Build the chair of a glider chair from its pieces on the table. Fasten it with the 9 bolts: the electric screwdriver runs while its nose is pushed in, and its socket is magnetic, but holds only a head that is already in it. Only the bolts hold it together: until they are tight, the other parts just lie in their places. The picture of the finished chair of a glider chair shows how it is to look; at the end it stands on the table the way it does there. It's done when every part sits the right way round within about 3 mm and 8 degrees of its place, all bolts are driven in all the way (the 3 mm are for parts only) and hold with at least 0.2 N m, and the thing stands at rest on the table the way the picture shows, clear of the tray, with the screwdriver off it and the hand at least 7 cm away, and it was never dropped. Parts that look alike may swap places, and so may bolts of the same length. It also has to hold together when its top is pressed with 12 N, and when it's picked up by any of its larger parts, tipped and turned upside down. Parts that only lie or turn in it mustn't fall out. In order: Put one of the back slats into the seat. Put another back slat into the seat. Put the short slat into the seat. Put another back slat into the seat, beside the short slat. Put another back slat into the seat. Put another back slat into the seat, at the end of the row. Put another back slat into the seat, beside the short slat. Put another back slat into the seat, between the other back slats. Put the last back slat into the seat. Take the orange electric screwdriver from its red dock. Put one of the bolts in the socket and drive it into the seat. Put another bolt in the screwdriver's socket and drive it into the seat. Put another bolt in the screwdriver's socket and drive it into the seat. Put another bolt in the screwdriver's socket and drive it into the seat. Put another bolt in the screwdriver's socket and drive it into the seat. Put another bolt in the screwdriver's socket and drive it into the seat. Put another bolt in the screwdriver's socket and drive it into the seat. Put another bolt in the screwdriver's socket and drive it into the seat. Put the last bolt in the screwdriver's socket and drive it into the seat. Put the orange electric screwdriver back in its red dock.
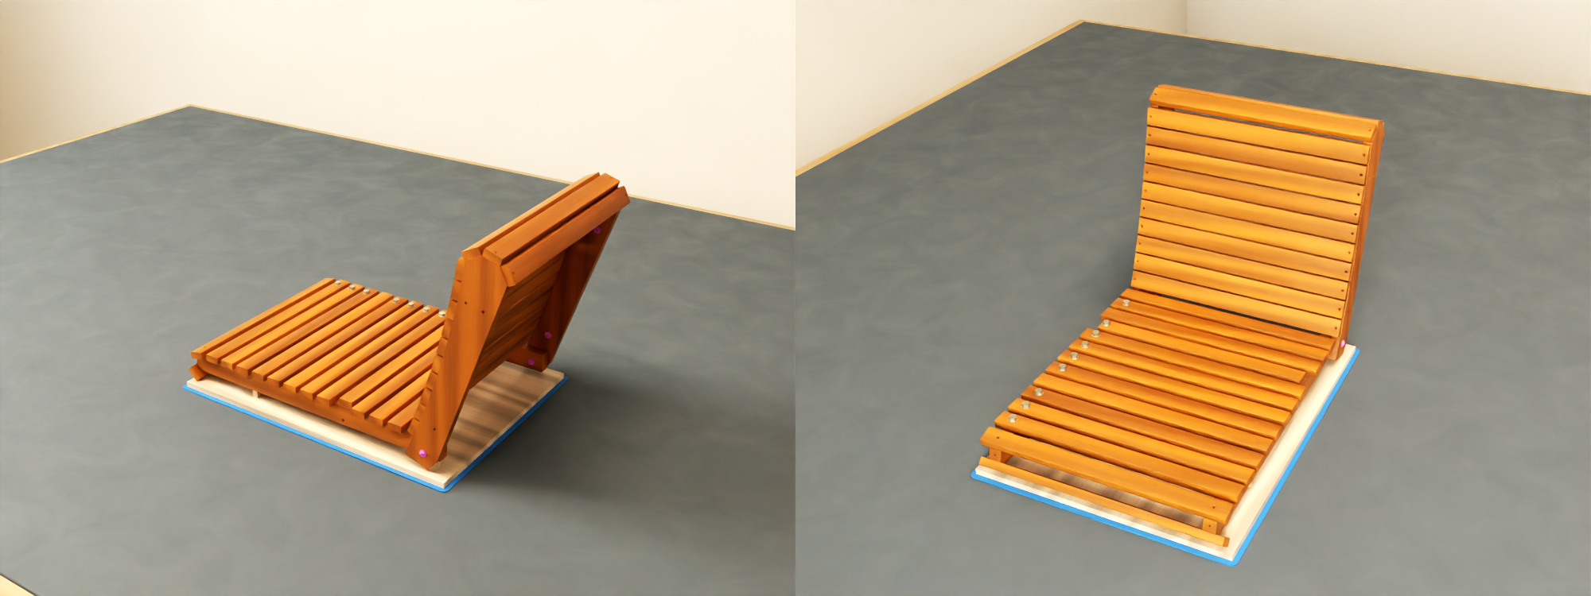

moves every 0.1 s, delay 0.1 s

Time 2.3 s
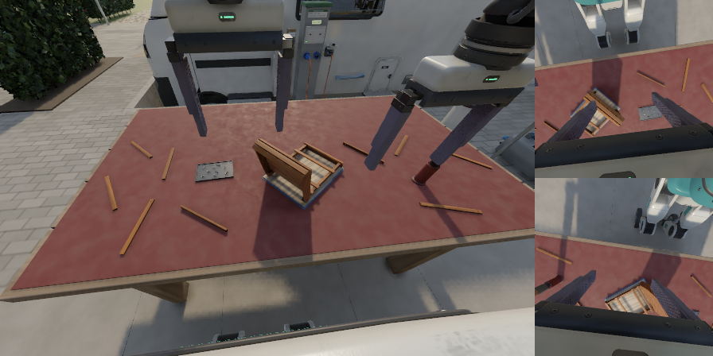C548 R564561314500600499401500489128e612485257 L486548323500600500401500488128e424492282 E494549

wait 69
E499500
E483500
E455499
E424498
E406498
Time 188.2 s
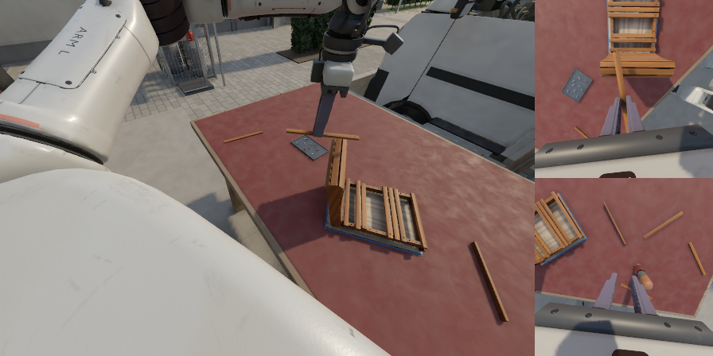C550 R619572240500600499558500418032e617523168 L531573351499600500485500401013e459507332 E535550

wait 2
B503500500
B513500500
B526500500
B533500500
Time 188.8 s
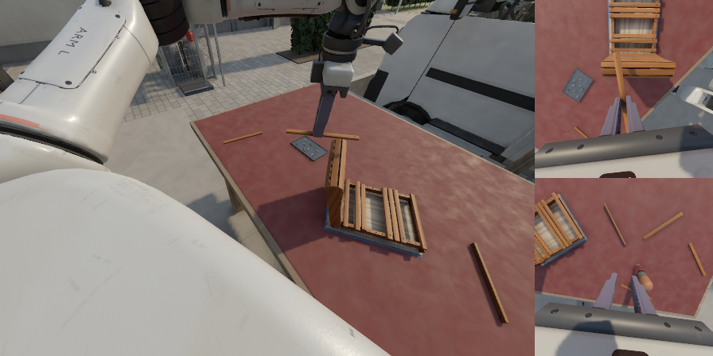C550 R619572240500600500558500418032e618523169 L531573351500600501485501401013e459507333 E535550

L501502502499501501500 B527500500
B513500500
L499497497501500500500
L499497498
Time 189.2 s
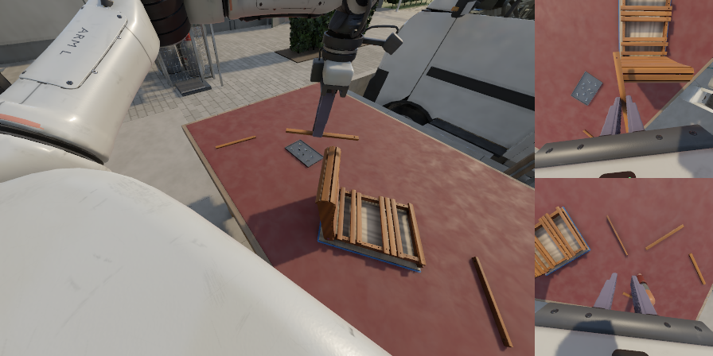C550 R618572240500600499558499418032e617523168 L531574350498600499484499401013e458507332 E535550

L500500500
hold
hold
hold
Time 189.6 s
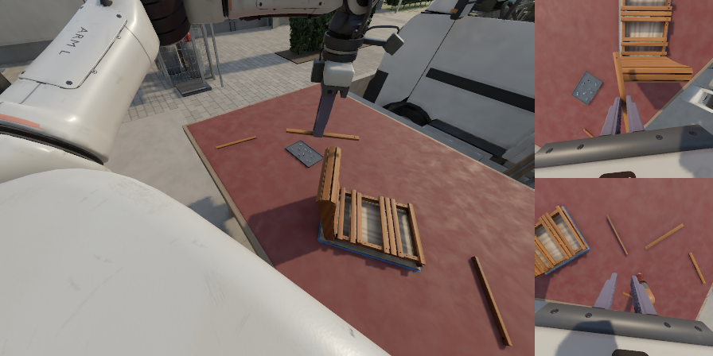C550 R619572240500600499558500418032e617523168 L531573351499600500484500401013e459507332 E535550

hold
hold
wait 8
L501500500500501500500
L506500502500503500500
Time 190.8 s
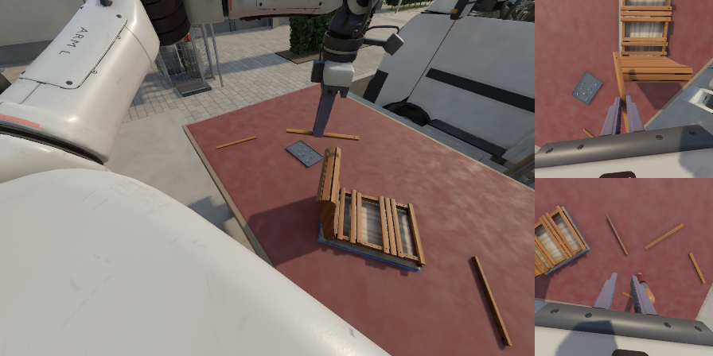C550 R619572240500600499558500418032e617523168 L531573351499600500484500401013e459507332 E535550

L513499502500507500500
L524497501500514500500
L533493499500519500500
L540489494500523500500
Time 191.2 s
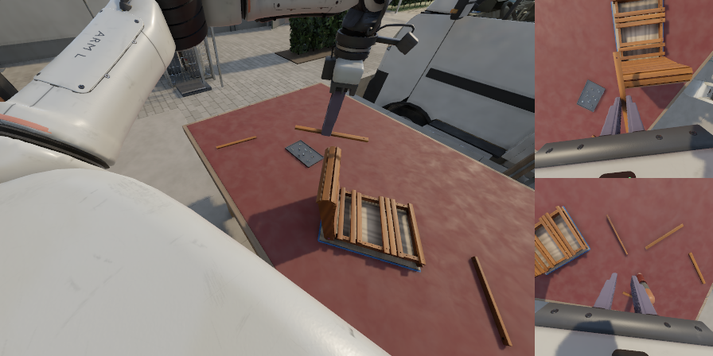C550 R619572240500600499558500418032e617523168 L539572351499600500469500405013e465508331 E535550

L542489487501526500500
L540493480501527500500
L536501474500527500500
L529513471500527499500
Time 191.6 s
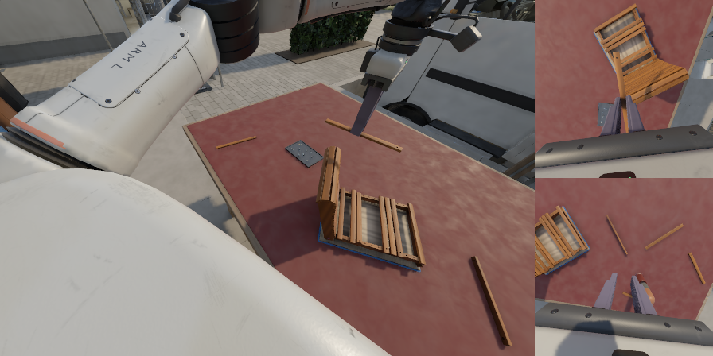C550 R619572240500600499558500418032e617523168 L558569343498600500432499427013e488510322 E535550

L522523471500527499500
L515532474499527500500
L510539477499527500500
L504544481500527500500
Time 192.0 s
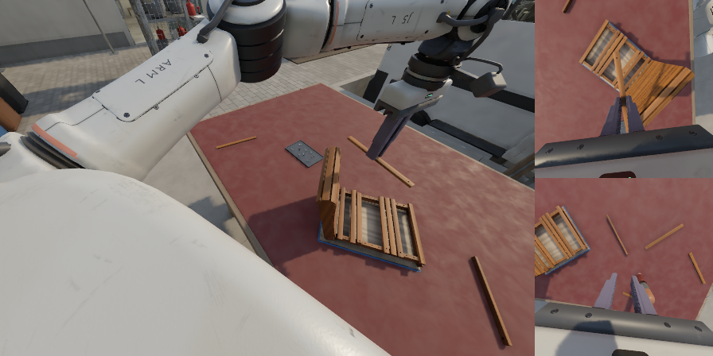C550 R619572240500600499558500418032e617523168 L565580332498600501410498456013e492514320 E535550

L500546485500527500500
L498547488499527500500
L497547490499526500500e498520505
L496546491499525500500
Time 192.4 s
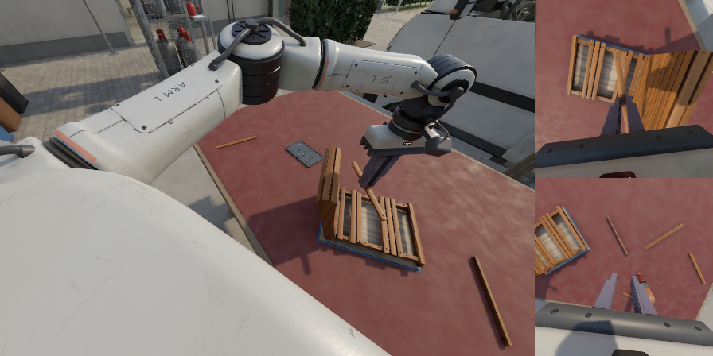C550 R619572240500600499558500418032e617523168 L565603325498600501400498501013e491526323 E535550

L496541491499523500500
L496534493500518500500
L496526496500512500500
L498517498500507500500
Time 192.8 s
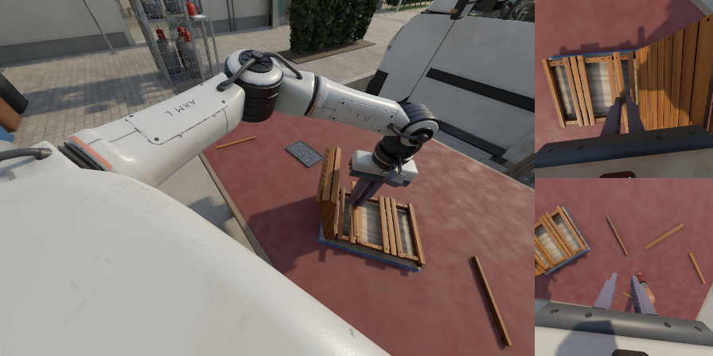C550 R619572240500600499558500418032e617523168 L563617323498600501404498527013e491532324 E535550

L499509500
hold
hold
hold
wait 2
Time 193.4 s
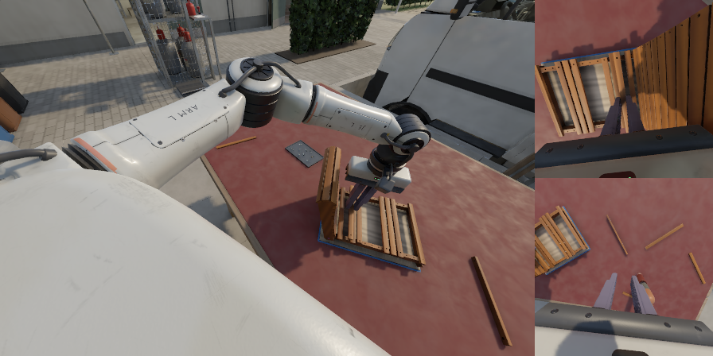C550 R619572240500600499558500418032e617523168 L563620322498600501405498531013e491535324 E535550

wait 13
L499502500
L497505500
L496507500500500499500
L496508501
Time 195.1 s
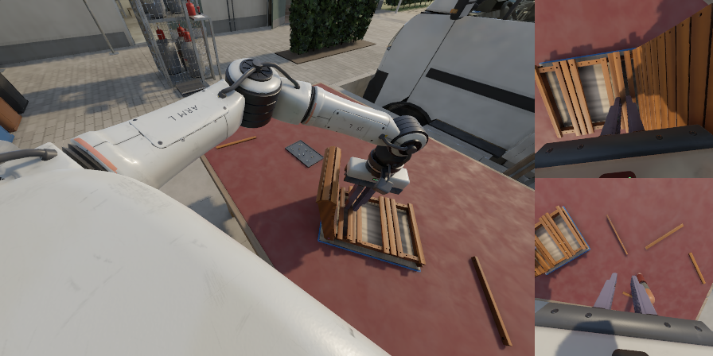C550 R619572240500600499558500418032e617523168 L562622322498600501405498531013e491535324 E535550

L497506500
L499504500499500500500
hold
hold
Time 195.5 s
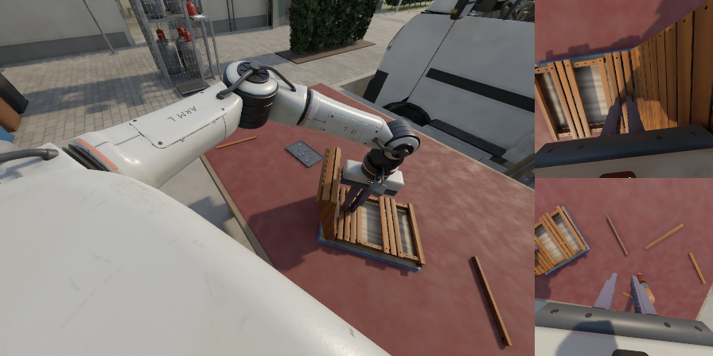C550 R619572240500600499558500418032e617523168 L561624323499600500405499531013e489536325 E535550

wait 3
L501500500500500500514
L501500500500500500505
L500500499
hold
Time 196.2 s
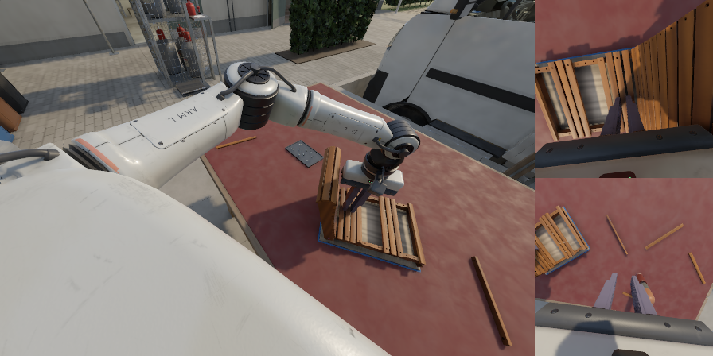C550 R619572240500600499558500418032e617523168 L561624323499600500405499531015e490536325 E535550

hold
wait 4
L500499500
L500497501500500500509
L501492503
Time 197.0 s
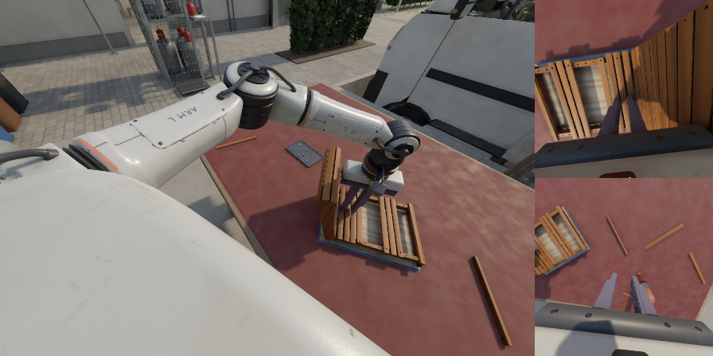C550 R619572240500600499558500418032e617523168 L561624322499600500405499531018e489536325 E535550

L502488506500500500515
L502488508
L502490507
L501494504
